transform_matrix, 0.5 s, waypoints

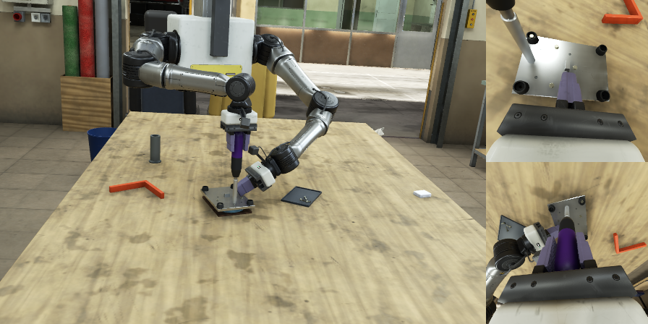R 614 -120 215, -1 1 -100, -5 -100 -1, 32. L 550 -74 51, -3 -85 -53, -100 4 0, 0. Base. Camera 1943 -690 633, -87 39 -31, 39 92 6
right matrix: 0.999 -0.045 -0.008 0.614 -0.045 -0.999 0.008 -0.120 -0.008 -0.008 -1.000 0.215; gripper: 0.032
left matrix: -0.021 -0.999 -0.029 0.550 -0.526 0.036 -0.850 -0.074 0.850 -0.003 -0.526 0.051; gripper: 0.000
base: 0.000 0.000 0.000

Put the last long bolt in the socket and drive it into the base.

right matrix: 0.999 -0.046 -0.003 0.613 -0.046 -0.999 0.009 -0.121 -0.003 -0.009 -1.000 0.209; gripper: 0.000
left matrix: -0.019 -0.999 -0.031 0.548 -0.530 0.036 -0.847 -0.073 0.848 0.000 -0.531 0.048; gripper: 0.003
